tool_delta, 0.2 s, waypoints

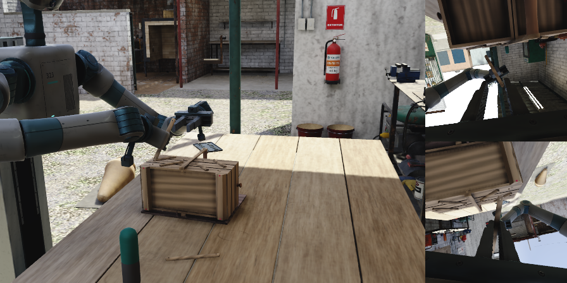R -149 321 1210, 21 38 90, -87 -34 35, 11. L -104 325 1362, -23 0 -97, 97 0 -23, 36. Base. Camera 1329, 0 26 96, 100 2 0

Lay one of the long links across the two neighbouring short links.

R451509558494482499498 L500500500500501500500 B500500500
